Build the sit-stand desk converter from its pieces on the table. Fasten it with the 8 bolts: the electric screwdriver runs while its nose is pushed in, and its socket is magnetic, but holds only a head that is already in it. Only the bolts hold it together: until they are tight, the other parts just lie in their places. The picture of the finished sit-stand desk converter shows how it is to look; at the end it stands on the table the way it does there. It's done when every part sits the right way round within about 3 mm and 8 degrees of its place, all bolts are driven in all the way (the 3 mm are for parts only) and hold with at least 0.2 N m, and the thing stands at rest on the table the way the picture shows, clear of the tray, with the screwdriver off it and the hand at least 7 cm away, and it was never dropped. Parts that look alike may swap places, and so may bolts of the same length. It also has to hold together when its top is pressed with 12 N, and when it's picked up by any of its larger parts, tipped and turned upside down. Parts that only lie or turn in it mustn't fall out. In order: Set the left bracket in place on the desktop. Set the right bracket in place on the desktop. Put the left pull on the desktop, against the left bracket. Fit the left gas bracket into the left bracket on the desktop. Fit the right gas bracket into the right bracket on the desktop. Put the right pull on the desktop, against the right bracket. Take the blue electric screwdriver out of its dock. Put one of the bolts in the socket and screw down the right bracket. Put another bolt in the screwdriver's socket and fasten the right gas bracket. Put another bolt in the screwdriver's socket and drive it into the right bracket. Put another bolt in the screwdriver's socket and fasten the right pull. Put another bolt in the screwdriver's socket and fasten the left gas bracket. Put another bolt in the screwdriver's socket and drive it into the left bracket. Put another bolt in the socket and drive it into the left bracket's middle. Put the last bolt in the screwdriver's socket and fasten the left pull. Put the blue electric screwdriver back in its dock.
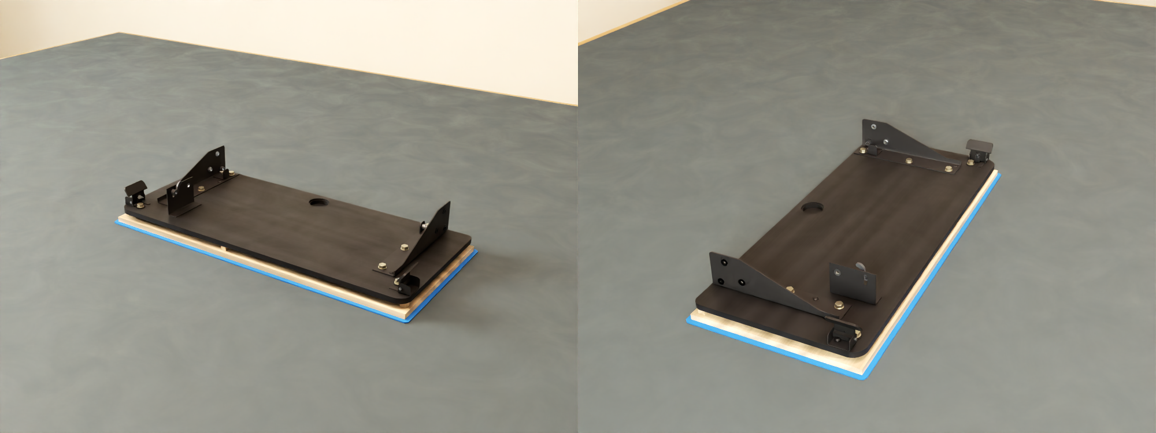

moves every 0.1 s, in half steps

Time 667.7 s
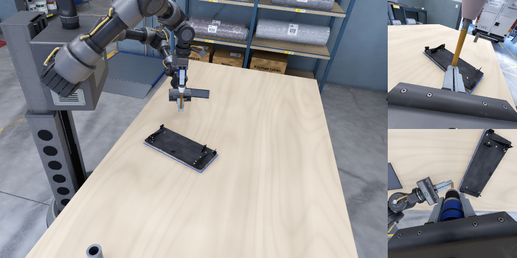C536 R498639533500600500507500400035e470541479 L498676533510523403401500490001e458629647

R500500500500446500500
R497500500500468500500
hold
hold
R500500500500500500500
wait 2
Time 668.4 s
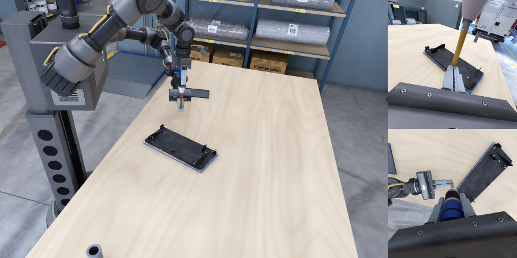C536 R498639533500600500527500404035e468539481 L498676533510523403401500490001e458629647

hold
L498498499
hold
hold
hold
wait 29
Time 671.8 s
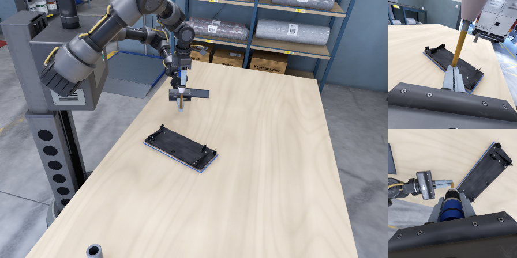C536 R498639533500600500527500404035e468540481 L498676533510523403401500490001e458629647

hold
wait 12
L500500500500500500514
L500500500500500500513
hold
hold
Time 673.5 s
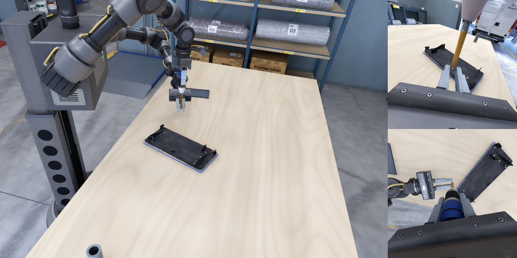C536 R498639533500600500527500404035e468540481 L498676533510523403401500490014e458629647

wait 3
R500494500 L498498503
R498490499 L497498508
R495488497 L497496518
R491488491 L497494525
R482492480 L499494539503500500500
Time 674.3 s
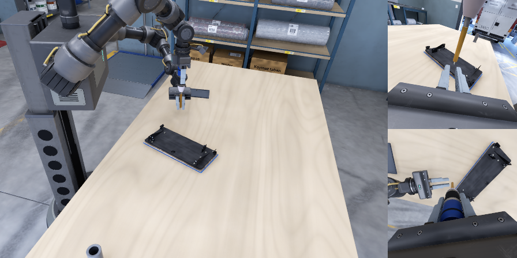C536 R497637532500600500527500404035e467538480 L497675537510523403401500490014e457628649

R471498469 L500494552508500499504
R456508451 L505496565516502499500
R444520438 L508500575523502499503
R434528428e496488443 L516506588533502499500e487428528
R434532428 L521510594541504498500
